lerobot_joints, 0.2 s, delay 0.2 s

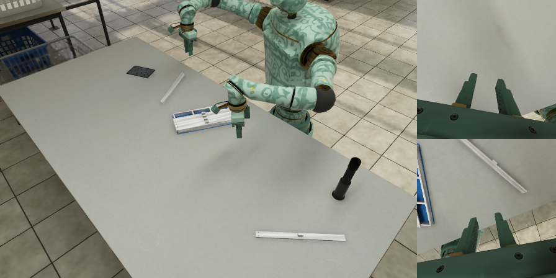R joints 121 46 -98 95 -116 115 -2, 540 -250 226, 0 0 -100, 22 -98 0, 30. L joints 114 59 -98 96 139 -121 54, 510 358 173, -11 5 -99, -40 -92 0, 34. Torso joints 224. Base. Camera 899 1129 965, -23 -68 -70, -95 33 -1
{"right_j1.pos": 120.9, "right_j2.pos": 46.2, "right_j3.pos": -97.7, "right_j4.pos": 95.3, "right_j5.pos": -115.7, "right_j6.pos": 115.1, "right_j7.pos": -1.7, "right_grip.pos": 27, "left_j1.pos": 114.2, "left_j2.pos": 59.3, "left_j3.pos": -97.9, "left_j4.pos": 96.0, "left_j5.pos": 138.5, "left_j6.pos": -120.8, "left_j7.pos": 54.4, "left_grip.pos": 31, "t1.pos": 223.5, "forward.pos": 0.0, "left.pos": 0.0, "turn_left.pos": 0.0}

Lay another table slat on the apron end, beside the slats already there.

{"right_j1.pos": 120.9, "right_j2.pos": 46.2, "right_j3.pos": -97.8, "right_j4.pos": 95.3, "right_j5.pos": -115.7, "right_j6.pos": 115.2, "right_j7.pos": -1.7, "right_grip.pos": 27, "left_j1.pos": 107.5, "left_j2.pos": 68.1, "left_j3.pos": -93.3, "left_j4.pos": 93.2, "left_j5.pos": 131.7, "left_j6.pos": -123.8, "left_j7.pos": 24.7, "left_grip.pos": 31, "t1.pos": 223.5, "forward.pos": 0.0, "left.pos": 0.0, "turn_left.pos": 0.0}
